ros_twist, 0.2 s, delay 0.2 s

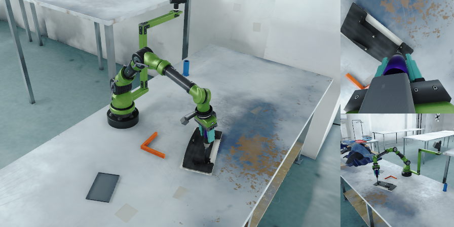R 528 -39 169, 9 22 -97, 92 -39 0, 42. Camera 996 -1009 1005, -47 68 -56, 81 58 3

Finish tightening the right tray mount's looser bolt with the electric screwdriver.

twist: {linear: {x: 0.000, y: 0.001, z: -0.008}, angular: {x: 0.00, y: 0.00, z: 0.00}}
gripper: {position: 0.032}
